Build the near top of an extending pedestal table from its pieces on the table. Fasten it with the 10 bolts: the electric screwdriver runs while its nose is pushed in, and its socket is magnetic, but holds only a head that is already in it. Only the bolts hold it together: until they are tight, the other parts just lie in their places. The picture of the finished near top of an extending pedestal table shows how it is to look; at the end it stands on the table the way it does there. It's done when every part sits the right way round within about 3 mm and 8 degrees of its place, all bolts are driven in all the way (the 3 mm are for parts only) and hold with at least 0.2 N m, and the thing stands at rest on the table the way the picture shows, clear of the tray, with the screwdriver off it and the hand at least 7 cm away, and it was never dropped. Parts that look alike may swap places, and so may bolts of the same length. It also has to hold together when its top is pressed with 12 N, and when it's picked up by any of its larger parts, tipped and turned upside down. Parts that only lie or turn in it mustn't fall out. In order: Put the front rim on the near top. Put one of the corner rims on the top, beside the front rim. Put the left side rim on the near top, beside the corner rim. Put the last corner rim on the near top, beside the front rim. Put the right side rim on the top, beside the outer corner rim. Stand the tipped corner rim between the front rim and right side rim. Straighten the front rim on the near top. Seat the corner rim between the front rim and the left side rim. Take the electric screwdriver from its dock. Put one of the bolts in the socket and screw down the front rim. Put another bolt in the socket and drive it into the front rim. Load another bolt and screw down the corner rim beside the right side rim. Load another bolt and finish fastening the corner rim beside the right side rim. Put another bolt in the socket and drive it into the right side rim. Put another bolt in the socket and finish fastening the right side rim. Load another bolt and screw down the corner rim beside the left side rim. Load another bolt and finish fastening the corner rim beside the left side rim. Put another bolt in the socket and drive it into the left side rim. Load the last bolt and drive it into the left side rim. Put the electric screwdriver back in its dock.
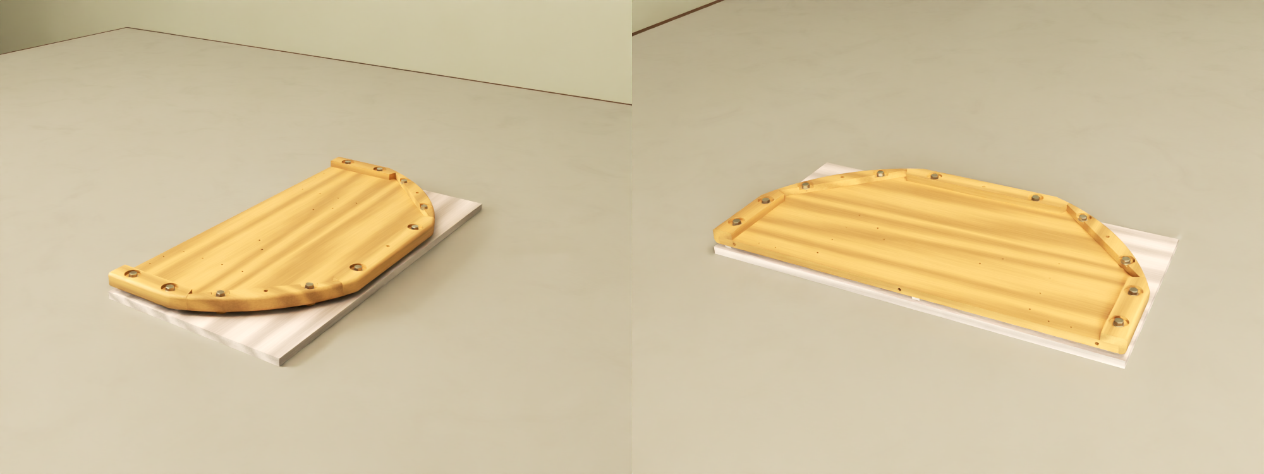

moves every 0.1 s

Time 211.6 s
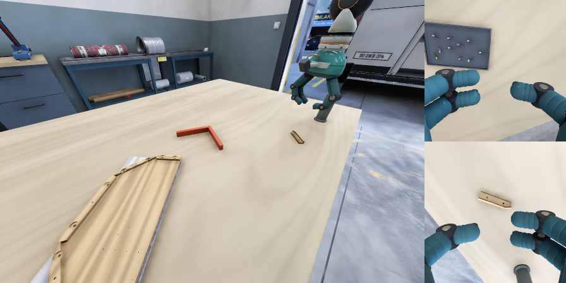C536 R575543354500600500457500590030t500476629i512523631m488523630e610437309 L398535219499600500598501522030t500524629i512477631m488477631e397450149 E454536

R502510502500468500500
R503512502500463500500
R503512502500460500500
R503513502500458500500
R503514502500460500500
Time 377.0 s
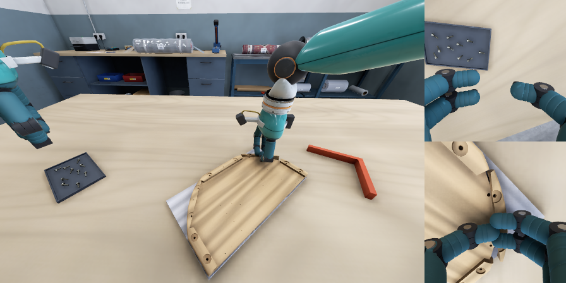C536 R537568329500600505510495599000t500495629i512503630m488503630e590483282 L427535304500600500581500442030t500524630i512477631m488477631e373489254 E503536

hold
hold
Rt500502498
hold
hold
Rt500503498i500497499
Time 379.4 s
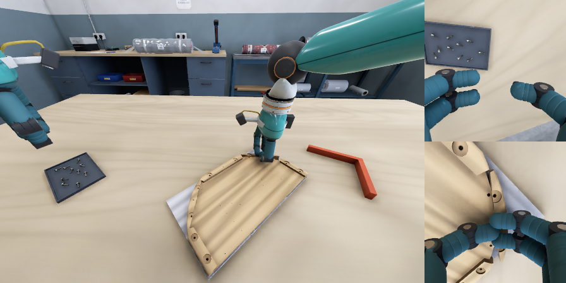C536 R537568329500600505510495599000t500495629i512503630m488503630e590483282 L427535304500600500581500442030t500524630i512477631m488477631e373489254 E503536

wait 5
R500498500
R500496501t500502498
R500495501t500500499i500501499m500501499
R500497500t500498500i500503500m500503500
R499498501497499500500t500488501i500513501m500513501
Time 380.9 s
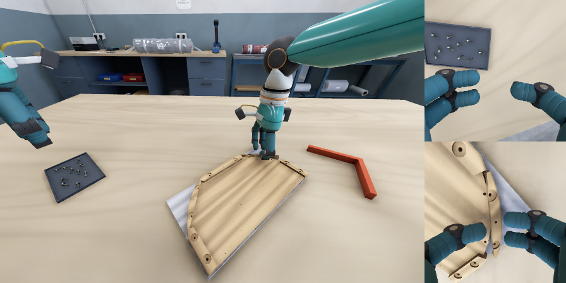C536 R536566331500600495505505600018t500482630i512517631m488517631e585483283 L427535304500600500581500442030t500524630i512477631m488477631e373489254 E503536

hold
hold
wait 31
R500500500499500500500i500499500
R500501501496500500500
R500502501493499501500t500501500i500498500m500498500
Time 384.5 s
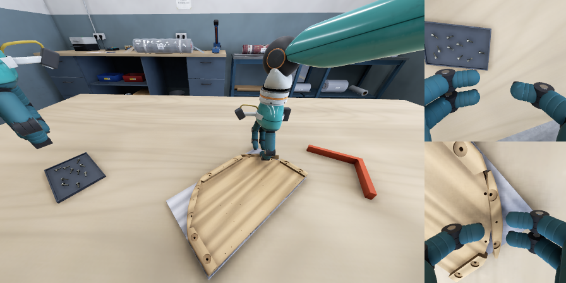C536 R536566331500600494505506600021t500481629i512518631m488518631e584484284 L427535304500600500581500442030t500524630i512477631m488477631e373489254 E503536

R500502501489499501500
R500503501486499500500i500499500m500499500
R499503502489500500500t500503499i500498499m500497499
R499504501493500500500t500505498i500496498m500496498
R500505500t500507496i500494497m500494497
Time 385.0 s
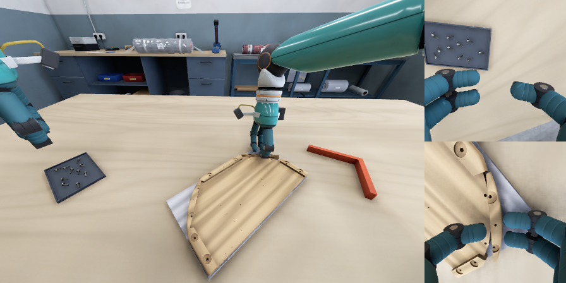C536 R536568331499596473504527596015t500484629i512516630m488515630e572488285 L428535304500600500581500442030t500524630i512477631m488477631e373489254 E503536

R500505499t500499501i500500501m500501501
R500503500
R500501500500500500500i500503502m500503502
hold
hold
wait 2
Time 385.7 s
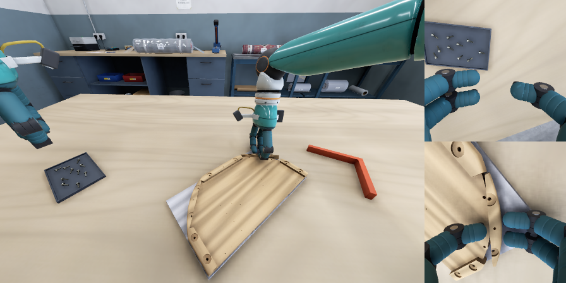C536 R536569331499596473504527596016t500483630i512516631m488516631e571488285 L427535304500600500581500442030t500524630i512477631m488477631e373489254 E503536

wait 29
R500501500
hold
R500501500
hold
hold
hold
hold
hold
hold
Rt500506500i500495500m500495500
hold
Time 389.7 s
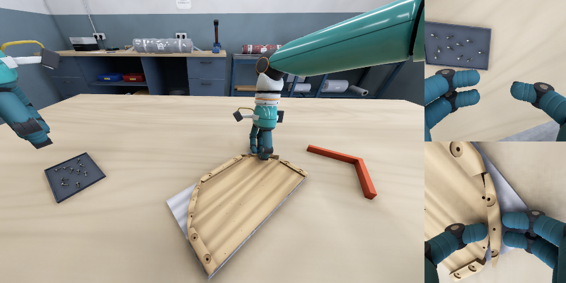C536 R536570331499596473504527596012t500485630i512514631m488514631e571489285 L427535304500600500581500442030t500524630i512477631m488477631e373489254 E503536

Ri500495500m500495500
Rt500499500i500495500m500494500
Rt500500499i500499499m500498499
Rt500502498i500498498m500498498
Rt500504497
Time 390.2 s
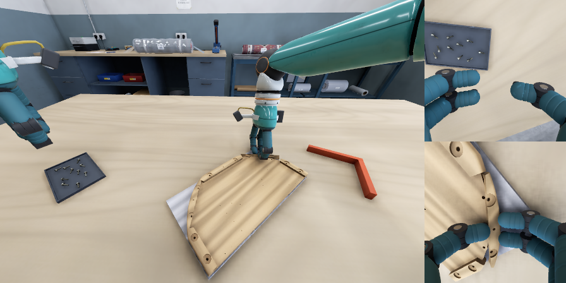C536 R536570331499596473504527596007t500487629i512511630m488511631e571489285 L427535304500600500581500442030t500524630i512477631m488477631e373490254 E503536

Rt500504498i500498499m500498498
Ri500497499
hold
Rt500502500
Rm500497498
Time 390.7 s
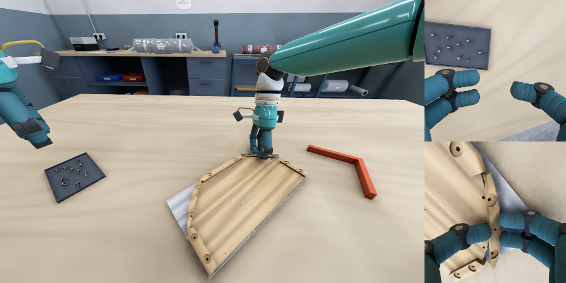C536 R536570331499596473504527596006t500488629i512511631m488511631e571489285 L427535304500600500581500442030t500524630i512477631m488477631e373489254 E503536

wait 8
Ri500496498
hold
hold
hold
hold
hold
Rt500502500
hold
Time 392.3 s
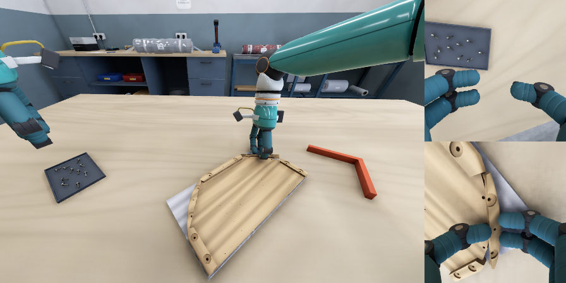C536 R536570331499596473504527596006t500488629i512511631m488511631e571489285 L427535304500600500581500442030t500524630i512477631m488477631e373489254 E503536

hold
hold
hold
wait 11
R500499500502500500500
R500499500504501500500
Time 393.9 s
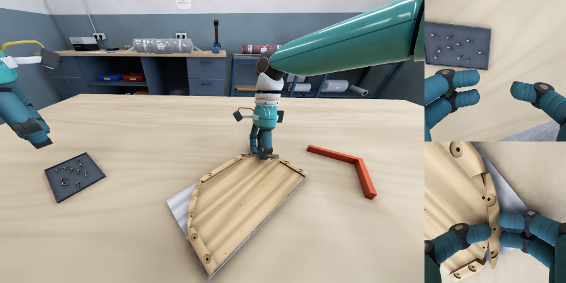C536 R536569331499596474504526596007t500487629i512511631m488511631e572488285 L427535304500600500581500442030t500524630i512477631m488477631e373490254 E503536

R500498500507502500500
R501498499510503500500
R501498499511503500500e525490496
R500499498512503500500
R499499499511503500500
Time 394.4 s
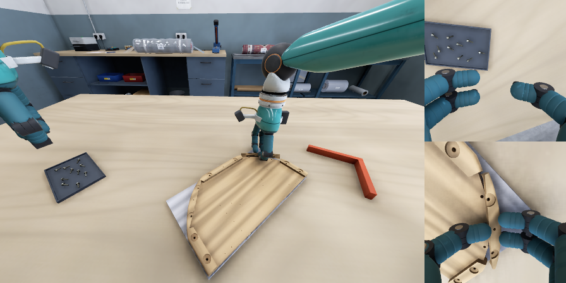C536 R534568328499600492508508599007t500487629i512511631m488511631e582484281 L425535300500600500582500442030t500524630i512477631m488477631e371489251 E503536

R500500499509502500500
R500500500505501500500
hold
R500500500
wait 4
Ri500496497
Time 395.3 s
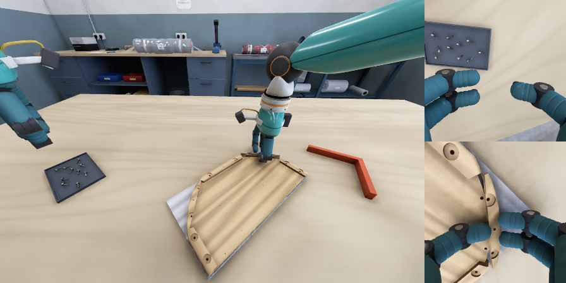C536 R536569331499600501511500599007t500487629i512511631m488511631e587484282 L427535304500600500581500442030t500524630i512477631m488477631e373489254 E503536

hold
hold
hold
hold
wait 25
R500500500501501500500
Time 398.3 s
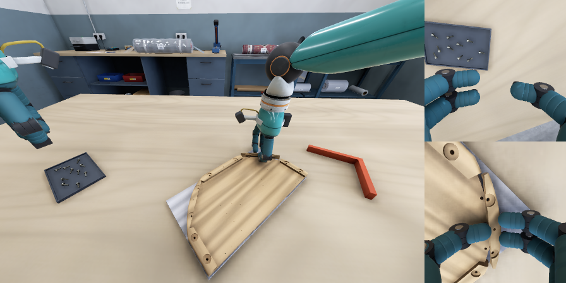C536 R536569331499600501511499599007t500487629i512511631m488511631e587484282 L427535304500600500581500442030t500524630i512477631m488477631e373489254 E503536

R501501500501502501500
R501501499500502501500
R500501498
hold
hold
R500500499
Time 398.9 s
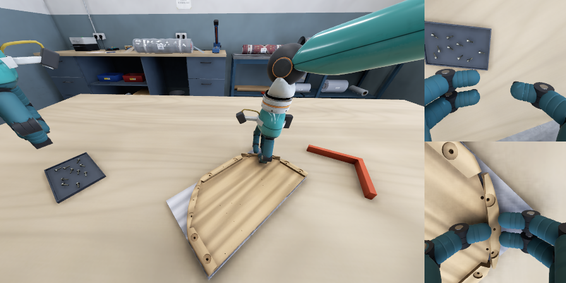C536 R536569331498600501513499599007t500487629i512511631m488511631e588484282 L427535304500600500581500442030t500524630i512477631m488477631e373489254 E503536

hold
hold
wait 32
R499500500
hold
R499500499
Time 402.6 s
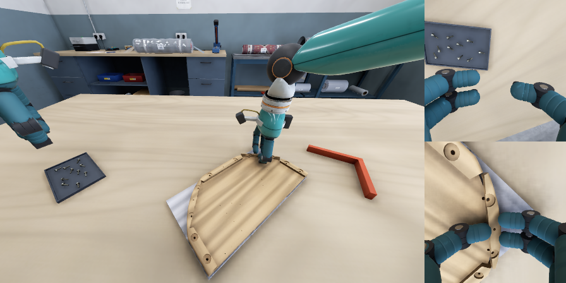C536 R536569330498600501513499599007t500487629i512511630m488511631e588484282 L427535304500600500581500442030t500524630i512477631m488477631e373489254 E503536

Rt500501500i500497499m500498499
R500500499i500499500m500499500
R499500498t500498500i500502501m500503501
R499499497t500497500i500504501m500504501
R500499497
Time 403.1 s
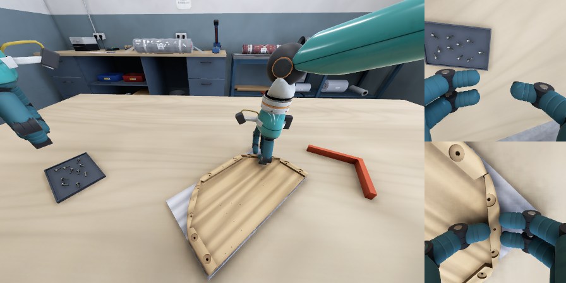C536 R536569329498600501514499599009t500486630i512512631m488513631e589484282 L427535304500600500581500442030t500524630i512477631m488477631e373489254 E503536

R500498498i500502500m500502500
R500498498
hold
hold
hold
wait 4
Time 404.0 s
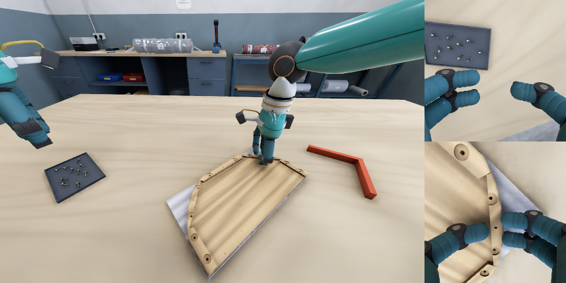C536 R536568329498600501513499599012t500485630i512514631m488514631e589483282 L427535304500600500581500442030t500524630i512477631m488477631e373489254 E503536

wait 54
E497500
E478500
E448500
E414500
E387500
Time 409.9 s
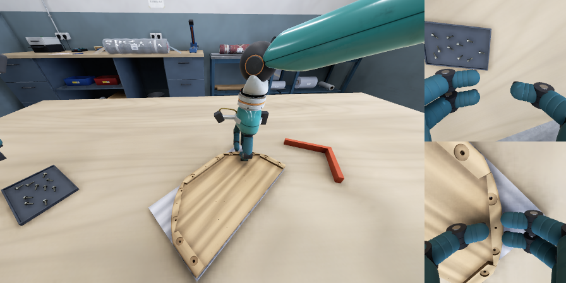C536 R522569328498600501499499600012t500485630i512514631m488514631e582484289 L418536288500600500589500454030t500524630i512477631m488477631e371490232 E492536

E374500
E377500
E395500
E427500
hold
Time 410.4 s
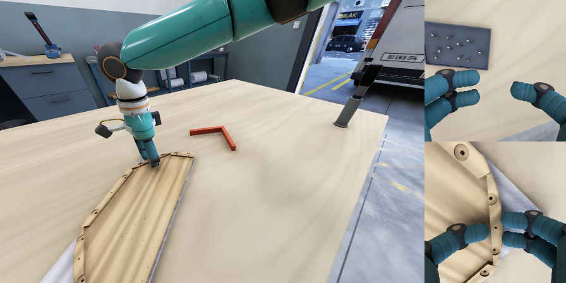C536 R458569321498600500441499581012t500485630i512514631m488514631e530484324 L397536228500600500599500514030t500524630i512477631m488477631e393490154 E457536

hold
hold
hold
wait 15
Rt500498500i500502500m500502500
R500499501t500493500i500508500m500507500
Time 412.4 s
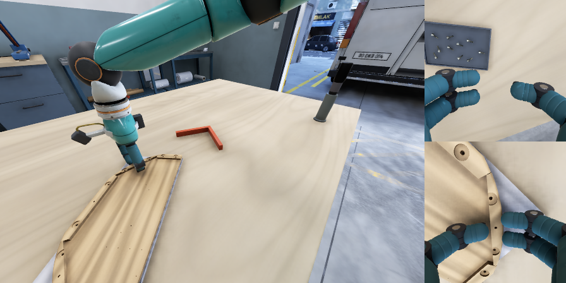C536 R450568317498600499434499575013t500484629i512514631m488515631e521483327 L398536219500600500597500523030t500524630i512477631m488477631e400490145 E454536

R499496501t500498500i500502500m500502500
R499486501t500494500i500507500m500506500
R500475500t500499500i500501500m500501500
R504468502500502500500t500495500i500505500m500505500
R510466505500504500500e512477509
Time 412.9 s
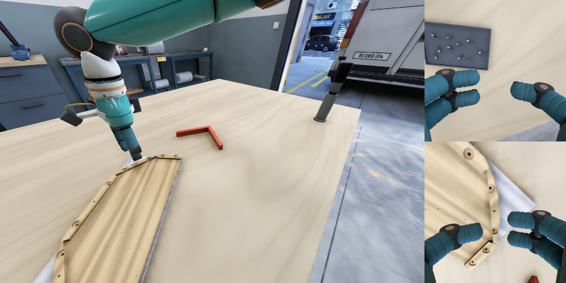C536 R451557318497600500435499576026t500478629i512521631m488521631e523478329 L398535219500600500597500523030t500524630i512477631m488477631e400490145 E454536

R524471510499508499500
R538476515499512499500
R545480518499515499500
R545480520500516500500
R545481520500516500500
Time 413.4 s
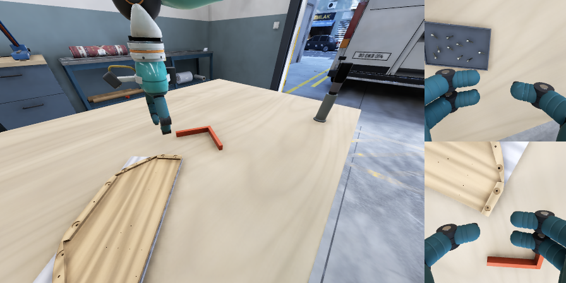C536 R473544327497600500457499590030t500476629i512523631m488523631e543468336 L398536219500600500597500523030t500524630i512477631m488477631e400490145 E454536

R545481520499516499500e545480504
R544480520499515499500
R544480521499515499500
R545481521499516499500
R545481522500516499500
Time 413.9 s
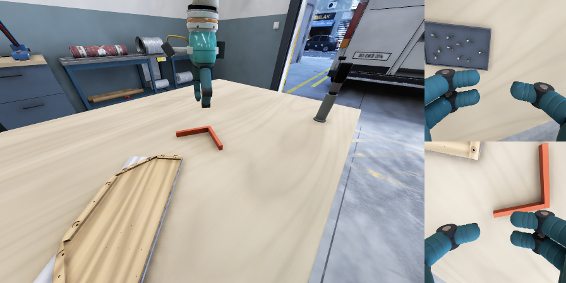C536 R498533338498600499486500599030t500476629i512523631m488523631e569458336 L398536219500600500597500523030t500524630i512477631m488477631e400490145 E454536

R545482521500515499500
R546481520500515499500
R548481519500516499500
R548482518499516499500t500499500i500501500m500501500
R548482519499516500500t500498500i500502500
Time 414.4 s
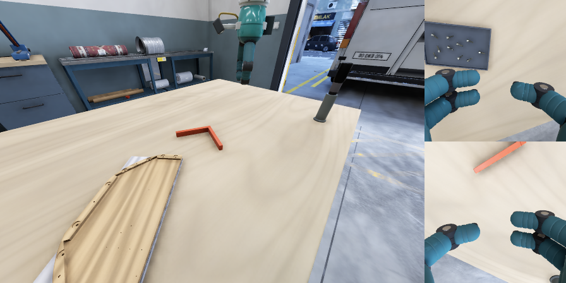C536 R524523349499600499516501599030t500476629i512523631m488523631e591449327 L398536219500600500597500523030t500524630i512477631m488477631e400490145 E454536

R548482520500516500500t500499500i500501500
R547485520500516499500t500496500i500504500m500504499
R547488520500516499500t500498500i500502500m500502499
R548490521500516499500t500492501i500507500m500508500
R547491521500517499500t500499500i500501500m500502500
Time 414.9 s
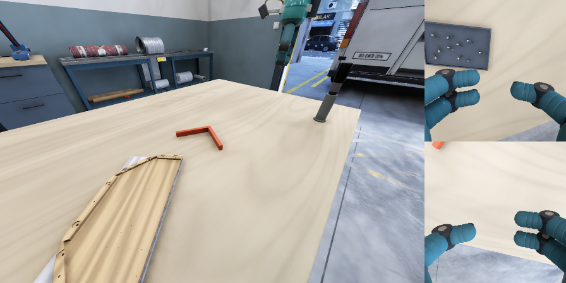C536 R550515361499600500546501589041t500470630i512528631m488528631e606441315 L398536219500600500597500523030t500524630i512477631m488477631e400490145 E454536

R546492521500517499500t500493503i500509505m500509505
R546493520500516499500t500497503i500501500m500501500
R547495520500516500500t500494504i500508506m500508507
R549497521500517500500t500495505i500505503m500504503e508500492
R550497521500517499500t500492510i500509512m500508512
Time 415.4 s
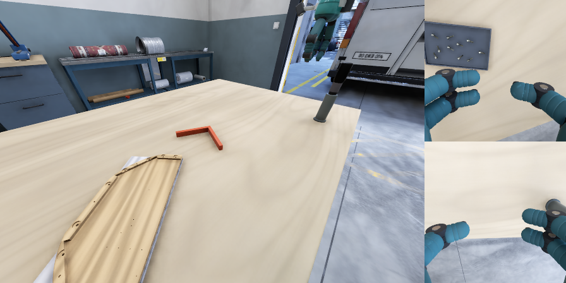C536 R577512372499600499572501570056t500463635i512536637m488536637e612439308 L398536219500600500597500523030t500524630i512477631m488477631e400490145 E454536

R551495520500517499500t500492510i500505506m500504506
R551495520500517499500i500507508m500507508
R548495522501516499500t500497501i500502500m500503500
R548495522501516499500t500495501i500507503m500508503
R548494520500516499500t500490501i500511502m500511502
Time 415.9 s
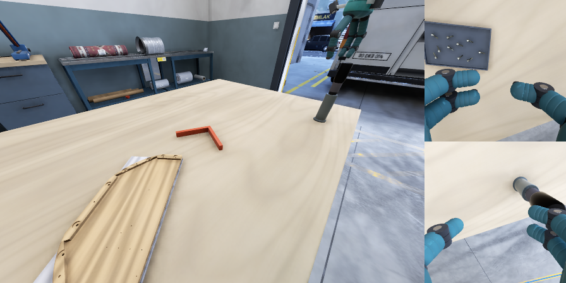C536 R605509383500600500590500543075t500454644i512545645m488546645e611440309 L398536219500600500597500523030t500524630i512477631m488477631e400490145 E454536

R542495518500514499500t500487502i500513503m500513503
R534497517501512499500t500496501i500502501m500502501
R523498512501509500500t500493500i500506500m500506500
R514499506500505500500
R507499503500502499500
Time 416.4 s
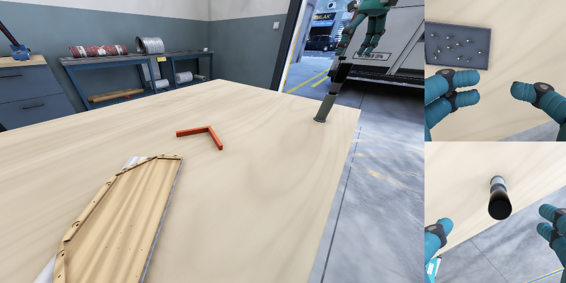C536 R618508390499600499596501528096t500443645i512556647m488556647e606445316 L398536219500600500597500523030t500524630i512477631m488477631e400490145 E454536

Rt500498500
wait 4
Rt500499500i500501500m500502500
Rt500494501i500506501m500506501
Rt500492502i500511501m500511501
Rt500487500i500513500m500512500
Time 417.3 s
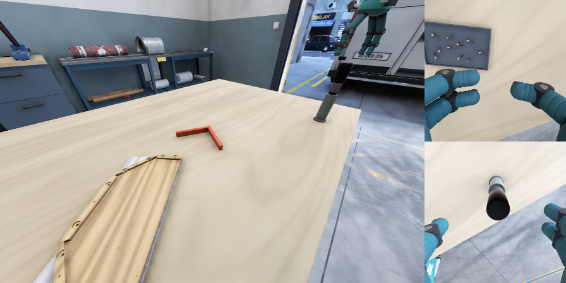C536 R619508390500600500596500527107t500437646i512562647m488562647e606445317 L398536219500600500597500523030t500524630i512477631m488477631e400490145 E454536

Rt500492500i500510499m500510499
Rt500493499
hold
hold
hold
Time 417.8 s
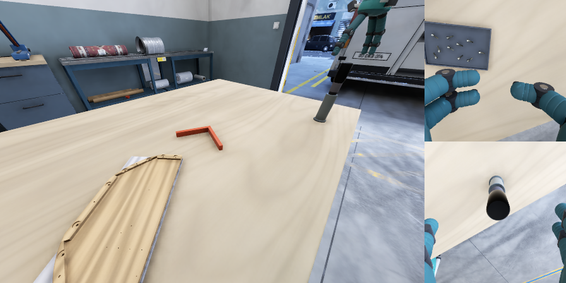C536 R619508390500600500596500527126t500425646i512574647m488574646e606445317 L398536219500600500597500523030t500524630i512477631m488477631e400490145 E454536

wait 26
R500503500t500505500i500495500m500494500
R501507500
R501512500t500511500i500488500m500488500
R500518500t500511500i500489500m500488500
R500525500t500510500i500489500m500488500
